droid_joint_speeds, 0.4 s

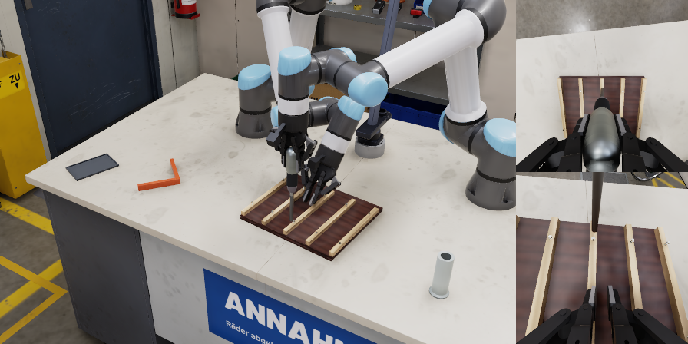R joints 48 23 122 159 119 -132, 405 -8 55, 50 -17 -85, -10 -99 13, 14. L joints 31 18 86 104 90 25, 519 -8 232, 0 0 -100, -10 -99 0, 35. Camera 1658 631 1026, -71 -46 -54, -54 84 -2

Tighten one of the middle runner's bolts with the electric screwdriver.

[0.00, 0.02, 0.00, 0.02, 0.00, -0.01, 0.83, 0.00, 0.00, 0.00, 0.00, 0.00, 0.00, 0.70]
